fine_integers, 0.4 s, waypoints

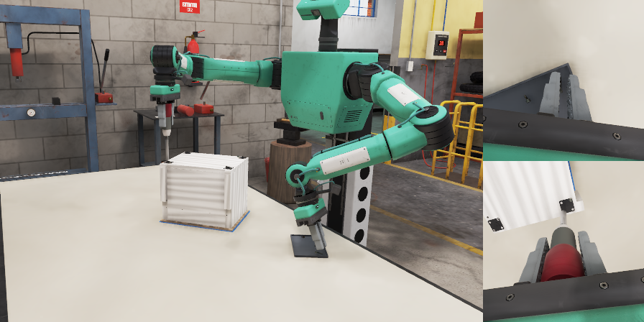R 710 -80 335, 0 0 -100, 85 52 0, 36. L 486 417 35, -13 35 -93, 94 34 0, 10. Base. Camera 1371 1210 559, -58 -78 -24, -80 60 2
71035,-7996,33480,-15327,-27377,43,3603,48632,41695,3486,-16085,-22994,-3140,965,0,0,0

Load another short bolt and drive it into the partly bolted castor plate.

71067,-7948,33086,-15336,-27391,13,2673,48628,41738,3552,-16089,-22997,-3146,982,-11,-25,-1
